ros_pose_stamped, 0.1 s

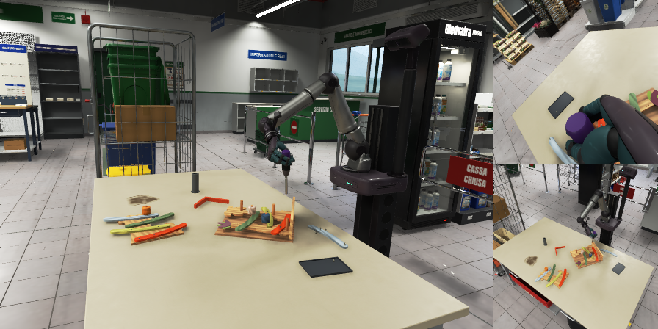R 492 108 286, -55 67 -51, 83 48 -27, 4, tips 15 38 123, 23 56 124, 6 57 124, -10 43 56, -22 42 51. Base. Camera 1203 1310 573, -38 -90 -22, -92 39 3
pose: {position: {x: 0.4925, y: 0.1083, z: 0.2857}, orientation: {x: -0.492, y: -0.716, z: -0.137, w: 0.477}}
gripper: {position: 0.0040}
thumb: {thumb_x: 0.0150, thumb_y: 0.0379, thumb_z: 0.1231}
index: {index_x: 0.0233, index_y: 0.0564, index_z: 0.1242}
middle: {middle_x: 0.0058, middle_y: 0.0574, middle_z: 0.1242}
ring: {ring_x: -0.0102, ring_y: 0.0432, ring_z: 0.0560}
little: {little_x: -0.0217, little_y: 0.0415, little_z: 0.0511}
base: {forward: 0.0000, left: 0.0000, turn_left: 0.000}

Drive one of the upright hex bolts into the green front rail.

pose: {position: {x: 0.4568, y: 0.1463, z: 0.2803}, orientation: {x: -0.404, y: -0.764, z: -0.112, w: 0.491}}
gripper: {position: 0.0000}
thumb: {thumb_x: 0.0169, thumb_y: 0.0457, thumb_z: 0.1208}
index: {index_x: 0.0231, index_y: 0.0528, index_z: 0.1234}
middle: {middle_x: 0.0061, middle_y: 0.0522, middle_z: 0.1215}
ring: {ring_x: -0.0106, ring_y: 0.0425, ring_z: 0.0556}
little: {little_x: -0.0209, little_y: 0.0407, little_z: 0.0518}
base: {forward: 0.0000, left: 0.0002, turn_left: 0.000}
